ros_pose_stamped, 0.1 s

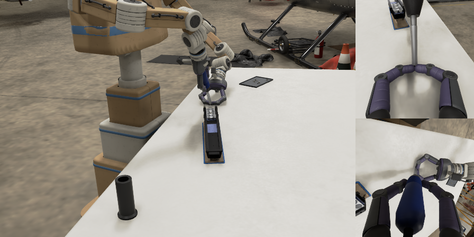R 394 -59 112, -9 49 -87, -15 85 50, 26, tips 0 -23 146, 0 20 145. L 385 1 4, 15 -85 -50, -98 -17 0, 0, tips 0 8 129, 0 -7 130. Base. Camera 1042 -1380 558, -47 80 -37, 87 49 -6
right_pose: {position: {x: 0.3942, y: -0.0593, z: 0.1118}, orientation: {x: 0.084, y: -0.962, z: -0.258, w: 0.024}}
right_gripper: {position: 0.0259}
right_thumb: {thumb_x: 0.0000, thumb_y: -0.0227, thumb_z: 0.1459}
right_index: {index_x: 0.0000, index_y: 0.0198, index_z: 0.1452}
left_pose: {position: {x: 0.3853, y: 0.0012, z: 0.0044}, orientation: {x: 0.663, y: -0.556, z: 0.383, w: 0.322}}
left_gripper: {position: 0.0000}
left_thumb: {thumb_x: 0.0000, thumb_y: 0.0080, thumb_z: 0.1292}
left_index: {index_x: 0.0000, index_y: -0.0073, index_z: 0.1298}
base: {forward: 0.0000, left: 0.0000, turn_left: 0.000}

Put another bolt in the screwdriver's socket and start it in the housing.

right_pose: {position: {x: 0.3935, y: -0.0590, z: 0.1111}, orientation: {x: 0.083, y: -0.962, z: -0.258, w: 0.024}}
right_gripper: {position: 0.0110}
right_thumb: {thumb_x: 0.0000, thumb_y: -0.0068, thumb_z: 0.1407}
right_index: {index_x: 0.0000, index_y: -0.0026, index_z: 0.1363}
left_pose: {position: {x: 0.3846, y: -0.0003, z: 0.0036}, orientation: {x: 0.663, y: -0.556, z: 0.383, w: 0.323}}
left_gripper: {position: 0.0021}
left_thumb: {thumb_x: 0.0000, thumb_y: 0.0100, thumb_z: 0.1296}
left_index: {index_x: 0.0000, index_y: -0.0092, index_z: 0.1301}
